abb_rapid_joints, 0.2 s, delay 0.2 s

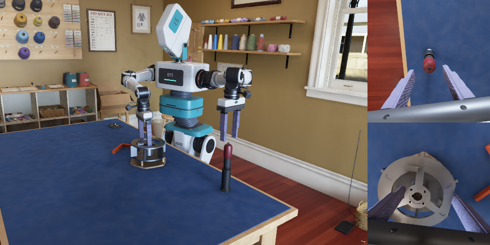R joints 88 -13 -98 55 -84 84 90, 467 115 115, -6 1 -100, -40 -92 1, 110. L joints 112 67 -108 51 95 -97 66, 459 622 247, 0 0 -100, 99 -12 0, 66. Torso joints 354. Base. Camera 1505 1231 622, -75 -61 -26, -64 77 3
T_ROB_R: MoveAbsJ [88.5,-12.5,-97.6,54.7,-83.7,84.2,90.1], vmax, fine, tool0;
T_ROB_R: g_MoveTo 109.8;
T_ROB_L: MoveAbsJ [112.4,67.1,-108.0,51.5,95.2,-97.5,66.2], vmax, fine, tool0;
T_ROB_L: g_MoveTo 65.7;
Set_torso [354.1];
Set_base [0.0,0.0,0.0];

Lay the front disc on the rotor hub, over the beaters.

T_ROB_R: MoveAbsJ [89.3,-11.6,-96.8,56.2,-83.2,84.4,90.5], vmax, fine, tool0;
T_ROB_R: g_MoveTo 99.7;
T_ROB_L: MoveAbsJ [112.5,67.3,-108.0,52.0,95.1,-97.4,66.5], vmax, fine, tool0;
Set_base [0.0,-0.1,0.0];
